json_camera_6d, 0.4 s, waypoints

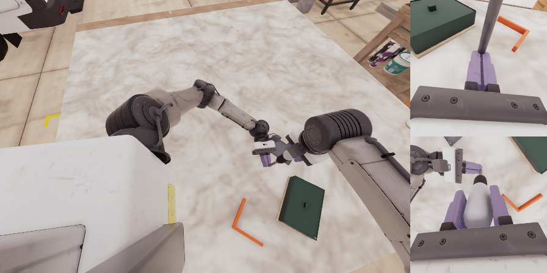R 287 46 429, 19 34 92, 41 82 -39, 34. L 283 127 626, 10 95 -29, -99 9 -4, 1. Base. Camera 1456, 0 -42 -91
{"right": {"position": [0.287, 0.046, 0.429], "rotation": [0.891, -0.454, -0.019, 0.412, 0.825, -0.388], "gripper": 0.034}, "left": {"position": [0.283, 0.127, 0.626], "rotation": [0.016, -0.288, -0.957, -0.995, 0.094, -0.044], "gripper": 0.001}, "base": [0.000, 0.000, 0.000]}

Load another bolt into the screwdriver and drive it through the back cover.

{"right": {"position": [0.287, 0.046, 0.429], "rotation": [0.891, -0.454, -0.019, 0.412, 0.824, -0.390], "gripper": 0.013}, "left": {"position": [0.283, 0.127, 0.626], "rotation": [0.016, -0.288, -0.957, -0.995, 0.094, -0.045], "gripper": 0.009}, "base": [0.000, 0.000, 0.000]}
